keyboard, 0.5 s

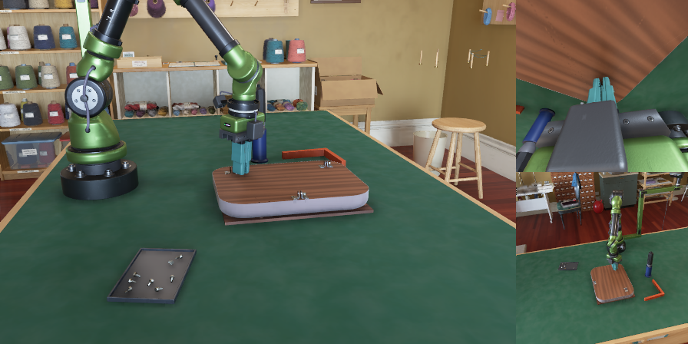R -42 319 995, -7 100 6, -64 0 -77, 5. Camera 375, 0 32 95, 100 1 0

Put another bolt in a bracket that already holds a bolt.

> z15
